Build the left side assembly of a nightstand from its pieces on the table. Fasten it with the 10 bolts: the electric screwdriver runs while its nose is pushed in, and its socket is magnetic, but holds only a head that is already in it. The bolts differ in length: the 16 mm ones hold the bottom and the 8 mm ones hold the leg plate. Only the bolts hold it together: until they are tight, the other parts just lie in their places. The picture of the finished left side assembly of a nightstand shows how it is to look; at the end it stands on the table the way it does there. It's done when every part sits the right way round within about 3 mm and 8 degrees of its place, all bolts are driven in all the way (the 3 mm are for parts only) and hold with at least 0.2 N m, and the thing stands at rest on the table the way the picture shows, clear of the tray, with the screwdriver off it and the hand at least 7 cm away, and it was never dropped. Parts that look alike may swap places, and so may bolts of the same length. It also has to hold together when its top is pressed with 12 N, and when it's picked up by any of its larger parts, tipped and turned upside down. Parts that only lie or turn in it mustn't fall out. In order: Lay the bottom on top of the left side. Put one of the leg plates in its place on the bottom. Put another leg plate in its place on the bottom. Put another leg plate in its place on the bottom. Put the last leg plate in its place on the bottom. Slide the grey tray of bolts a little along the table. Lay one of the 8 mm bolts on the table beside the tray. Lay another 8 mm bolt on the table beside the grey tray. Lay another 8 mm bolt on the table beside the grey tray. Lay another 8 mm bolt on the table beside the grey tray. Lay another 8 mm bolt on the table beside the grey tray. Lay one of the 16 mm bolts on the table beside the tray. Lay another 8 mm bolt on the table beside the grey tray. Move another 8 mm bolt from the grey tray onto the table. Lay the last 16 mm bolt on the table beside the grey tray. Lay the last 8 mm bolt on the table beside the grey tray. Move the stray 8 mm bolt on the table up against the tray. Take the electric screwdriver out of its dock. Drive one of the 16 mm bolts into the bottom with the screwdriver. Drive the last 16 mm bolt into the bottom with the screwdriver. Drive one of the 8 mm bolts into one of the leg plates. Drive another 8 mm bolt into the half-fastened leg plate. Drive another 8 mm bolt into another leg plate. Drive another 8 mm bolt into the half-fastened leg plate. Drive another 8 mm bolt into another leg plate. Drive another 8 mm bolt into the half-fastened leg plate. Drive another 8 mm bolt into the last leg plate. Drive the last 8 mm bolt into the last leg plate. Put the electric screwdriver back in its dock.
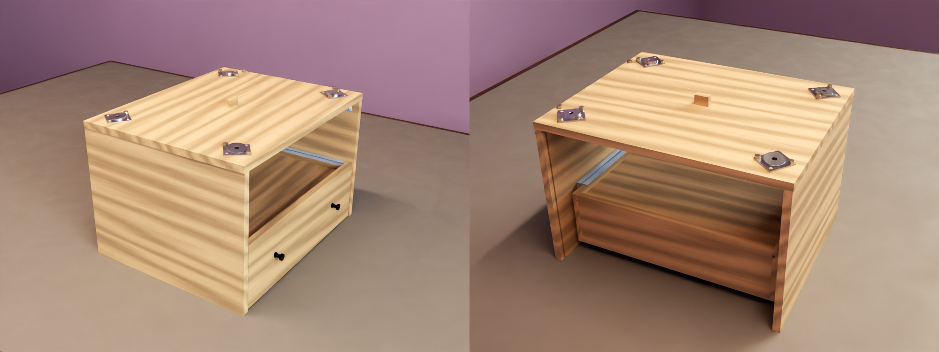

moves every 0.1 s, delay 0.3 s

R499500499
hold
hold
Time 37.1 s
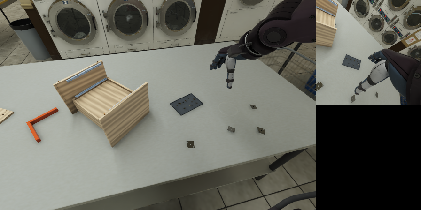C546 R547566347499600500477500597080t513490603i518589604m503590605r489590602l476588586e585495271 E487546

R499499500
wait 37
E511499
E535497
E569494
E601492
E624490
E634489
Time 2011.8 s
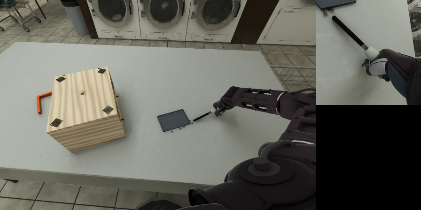C551 R579656359536590477470534589000t530553586i517530559m505529559r492525555l482525554e592567300 E474551

hold
Rl500509486
hold
R498495500
R498492501500500501500
R497493503
R495497505m499509491
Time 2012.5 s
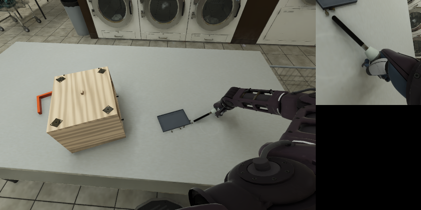C551 R579656359536590477470535589000t530553586i517530559m505529559r492525555l482525554e593566300 E474551

R495499505
hold
hold
hold
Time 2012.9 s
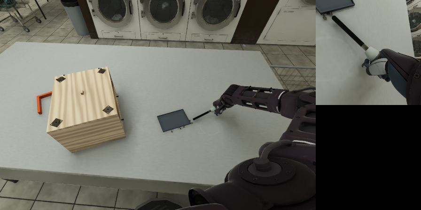C551 R578654360536591477469534589000t530553586i517530559m504529559r492525555l482525554e592566301 E474551

Rm500509491
hold
hold
hold
Rr499510490
hold
hold
hold
hold
hold
hold
Rm500509491
hold
hold
Rl500509485
hold
Ri500509487
hold
hold
Ri501509487
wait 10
Ri502509487
hold
hold
hold
Ri501509487
hold
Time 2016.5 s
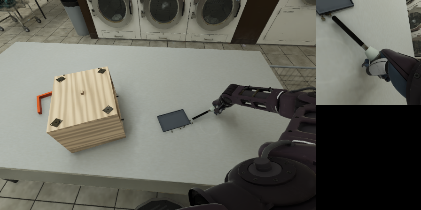C551 R578654361536591477469534589000t530553586i517530559m505529559r493525555l482525554e592567301 E474551

Rl501509486
hold
hold
hold
Rl500509486
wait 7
R500498496
R502499492l499509486
R504499491
R503499491500499500500
R502501493
R500504496
R499503499
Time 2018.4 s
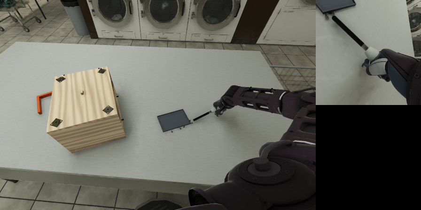C551 R579654359536591477469534589000t530553586i517530559m505529559r493525555l482524554e593565300 E474551

Rl500509486
hold
hold
hold
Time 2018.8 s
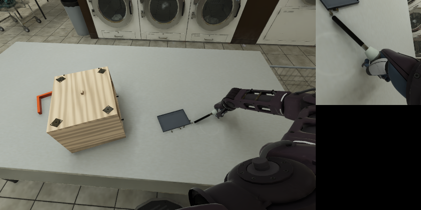C551 R580656357536590477469535588000t530553586i517530559m505529559r493525555l482524554e593565299 E474551

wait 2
R499500499
R499501499
R499501499
R499501500
R499502499
R499498499
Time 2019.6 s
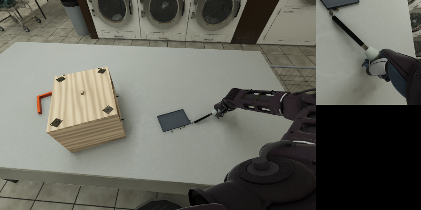C551 R579656357536591477469535588000t530553586i517530559m505529559r493525555l482524554e593566299 E474551

hold
hold
hold
hold
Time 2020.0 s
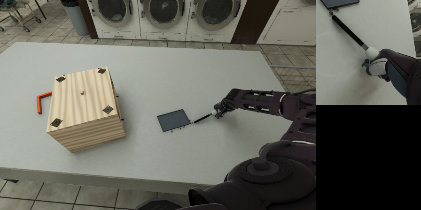C551 R579657357535591477468534588000t530553586i517530559m505529559r493525555l482524554e593566300 E474551

hold
Ri500509487
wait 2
Ri501509487
hold
R499498496
R498498493
R497498492
R496498493l501509486
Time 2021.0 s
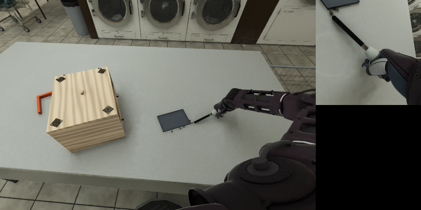C551 R579657357536591477469535588000t529553586i516530559m505529559r493525555l482524554e593566299 E474551

R495498495
R494499498500501500500
R495499500l500509486
R496498501
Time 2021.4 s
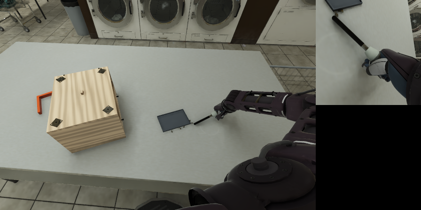C551 R579656354536590477469535589000t529553586i516530559m505529559r493525555l482525554e594565299 E474551

hold
R498499501
Ri502509487
R499499501
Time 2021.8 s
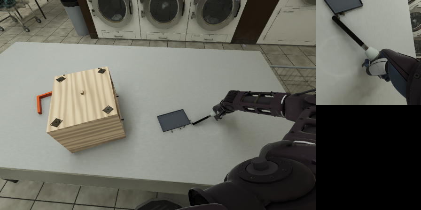C551 R577656354536590477470535589000t529553586i516530559m505529559r493525555l482525554e594565299 E474551

R500499501
R500498501
R500498501i501509487r498510491
R500499501
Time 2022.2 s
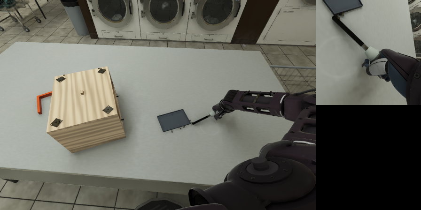C551 R577656355536590477470535589000t530553586i517530559m505529559r493525555l482525554e594565299 E474551

R501499501
R503497500
R506496500
R506496501r499510490
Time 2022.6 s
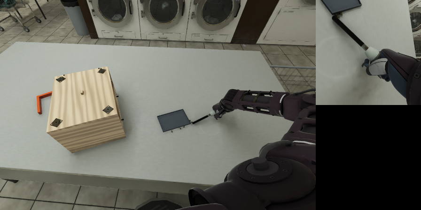C551 R577656356536590477470535589000t530553586i517530559m505529559r492526555l482525554e594566299 E474551

R504497501l499509486
hold
hold
hold
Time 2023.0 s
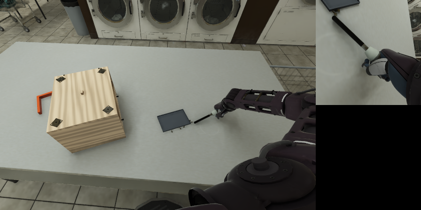C551 R580656356536590477470535589000t530553586i517530559m505529559r492526555l482525554e594565299 E474551

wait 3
R498497501
R497495502
R496495505
R495497507
R495499509l500509486
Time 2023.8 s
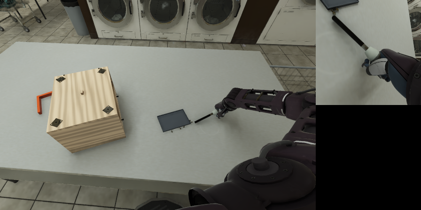C551 R580655357536590477470535589000t530553586i517530559m505529559r492525555l482524554e594565299 E474551

R495499509
hold
hold
R499498499501499500500r499510490
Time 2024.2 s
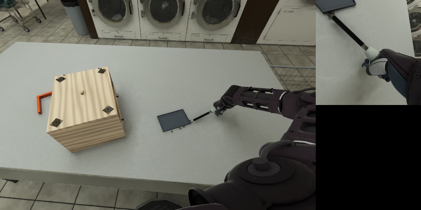C551 R578654360536590477470535589000t530553586i517530559m505529559r492525555l482524554e593566300 E474551

hold
hold
hold
hold
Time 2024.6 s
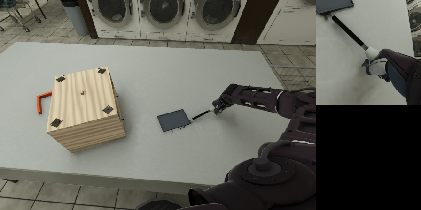C551 R578654361536590477469535589000t530553586i517530559m505529559r492525555l482524554e592567301 E474551

hold
hold
Rl501509486
hold
hold
hold
Ri500509487
hold
hold
Ri501509487
Rl500509487
hold
hold
hold
hold
hold
Rl499509486
hold
hold
hold
hold
hold
Ri502509487
hold
Rl500509486
hold
Ri501509487
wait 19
R499498502500499500500
R498498505500497500500
R496498506500495500500
R495499506500494500500l500509485
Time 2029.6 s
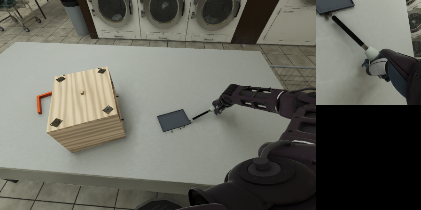C551 R578654361536591478469534589000t530553586i517530559m505529559r493525555l482525554e592567301 E474551

R497499504500496500500
R498499502
hold
R499498499
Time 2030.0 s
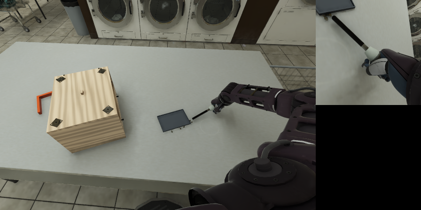C551 R577654363538590480463535586000t530553586i517530559m505529559r493525555l482524554e591568302 E474551

hold
hold
hold
hold
hold
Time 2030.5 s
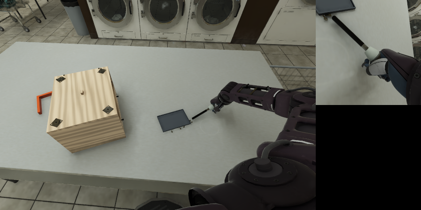C551 R577654364538590480462535586000t529553586i516530559m505529559r493525555l482524554e590568302 E474551

Ri500509487
hold
Rr499510489
Ri501509487l501509486
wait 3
Rl500509486
hold
hold
Rr498510490
hold
R500499499503498501500
R500500500508496504500r499510490
R501500501513494506500
R501500501515493507500
R501501500513493506500i502509487
R499503499508495504500l499509486
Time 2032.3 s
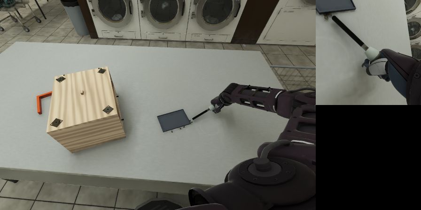C551 R577655364536592485459530586000t529553586i516530559m505529559r492525555l482525554e592567301 E474551

R498504498504498502500
hold
Ri501509487
hold
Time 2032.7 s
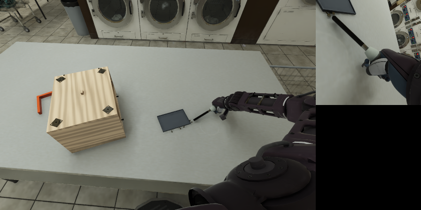C551 R577656366529595505450511586000t530553586i517530559m505529559r492525555l482525554e594566298 E474551

Rl500509486
hold
R499499499m499510492
R499500499
hold
R499501499r499510491
R499501499
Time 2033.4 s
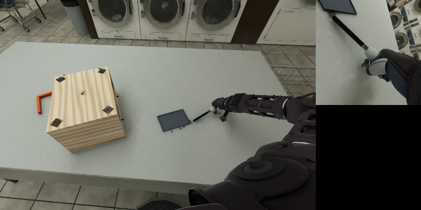C551 R577657366529596506450510586000t530553586i517530559m504529559r492525555l482524554e594567298 E474551

R498502499m500509491
R499498499
hold
hold
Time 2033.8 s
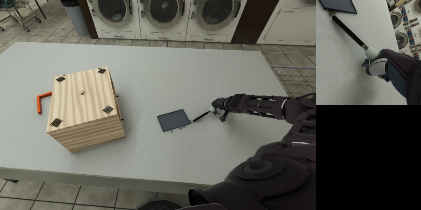C551 R577658366528596506450510586000t530553586i517530559m504529559r492526555l482524554e594567298 E474551

Rr499510490
hold
hold
Rm500509491
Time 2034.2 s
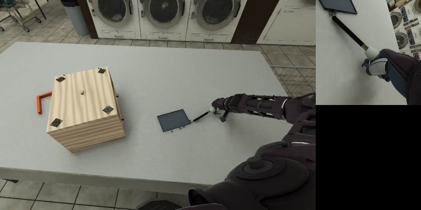C551 R577657366528596506450510586000t530553586i517530559m504529559r492526555l482525554e594567298 E474551

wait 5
R498499499
R497498498
R496497497500499499500
R496498497
R496500498
R496500498
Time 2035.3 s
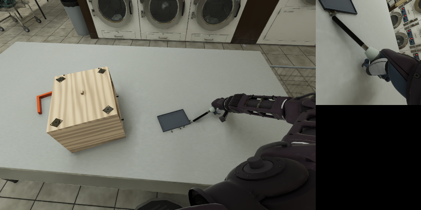C551 R576657366529596506449510586000t530553586i517530559m505529559r493525555l482524554e594567298 E474551

R497499498
hold
hold
R498499498500500500500
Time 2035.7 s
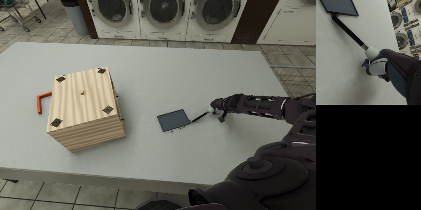C551 R575657365529595506449510585000t530553586i517530559m505529559r493525555l482525554e594567298 E474551

hold
hold
hold
Ri500509487
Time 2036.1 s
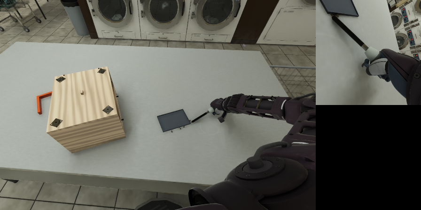C551 R575657365529596506449510585000t530553586i517530559m505529559r493525555l482524554e594567298 E474551

hold
Rm500509491l501509486
R498499501503499501500i501509487
R497500502507497503500
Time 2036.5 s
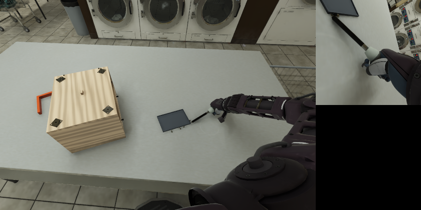C551 R575657365529596506449510585000t530553586i516530559m505529559r493525555l482524554e594567298 E474551

R496499502509496504500l500509486
R496499502509496504500
R496499503510496504500
R497499503510496504500
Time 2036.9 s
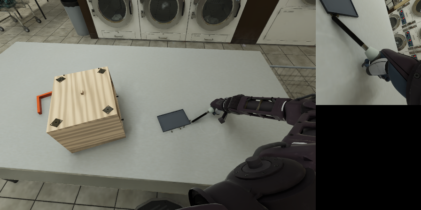C551 R575657365527596510447506585000t529553586i516530559m505529559r493525555l482525554e595567297 E474551

R497499502509496504500
R498499501508497503500
R498499501506498502500
R499499500
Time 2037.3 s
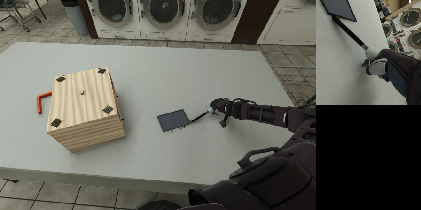C551 R574657367520595525442491581000t529553586i516530559m505529559r493525555l482525554e596572293 E474551

R499498499
R499497499
Ri502509487l499509486
R498497500
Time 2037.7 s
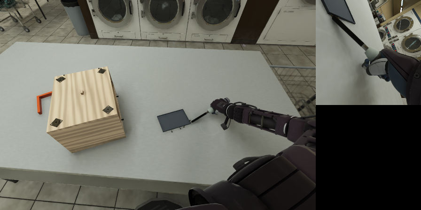C551 R573657368515593533440483578000t529553586i516530559m505529559r493525555l482525554e597577288 E474551

R499498500
R501498501
R504498501i501509487
R505497502
